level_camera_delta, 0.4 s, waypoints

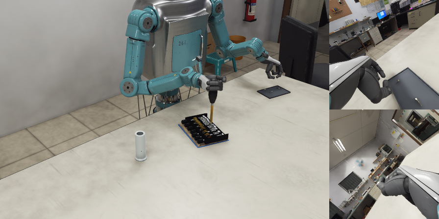R 257 592 1294, 95 -9 -31, -31 -4 -95, 0, tips 36 63 103, 20 34 72, 5 33 71. L 596 775 1758, 16 95 -28, -89 2 -45, 2, tips 18 -34 106, 19 -60 108, 6 -43 74. Base. Camera 823, 0 48 88, 100 0 0

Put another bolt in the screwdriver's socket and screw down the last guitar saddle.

R500502500500501501500t498503499i502510484m501510485 L520530526516483508500t500499500i500501500m500500500
